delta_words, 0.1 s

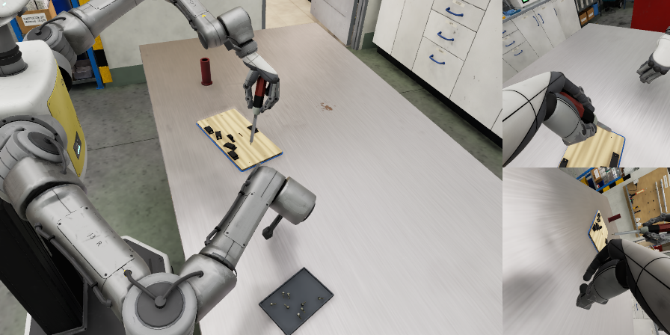R 93 743 658, 37 88 29, -52 -6 85, 0, tips 18 39 122, 19 63 124, 7 47 79, -11 43 71. L 20 593 919, -19 94 -28, -97 -14 19, 19, tips 15 -30 133, 26 -65 135, 7 -66 134, -11 -46 60. Base. Camera 794, 0 67 74, 100 0 0

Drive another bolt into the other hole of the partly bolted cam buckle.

R right 4 up 10 near 18 tipnear 5 cw 12 tipleft 7 open 1t500500500i500500500m500500500r500500500 L left 35 away 39 tipaway 5 cw 4 tipright 3 close 15t491472490i498514495m500511495r500501501
